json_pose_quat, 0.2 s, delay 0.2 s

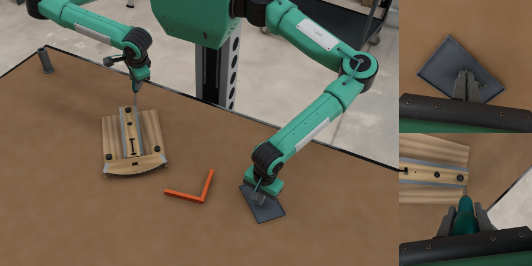R 428 -50 208, -18 -29 -94, -47 -81 34, 34. L 552 482 18, 1 0 -100, -15 -99 0, 2. Base. Camera 1224 630 1034, -60 -33 -73, -47 88 0
{"right": {"position": [0.428, -0.050, 0.208], "rotation": [0.167, 0.951, -0.254, -0.048], "gripper": 0.034}, "left": {"position": [0.552, 0.482, 0.018], "rotation": [0.001, 0.997, -0.077, 0.003], "gripper": 0.002}, "base": [0.000, 0.000, 0.000]}

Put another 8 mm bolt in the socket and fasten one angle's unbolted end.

{"right": {"position": [0.454, 0.002, 0.231], "rotation": [0.137, 0.956, -0.256, -0.039], "gripper": 0.001}, "left": {"position": [0.558, 0.471, 0.054], "rotation": [0.013, 0.996, -0.090, 0.002], "gripper": 0.004}}
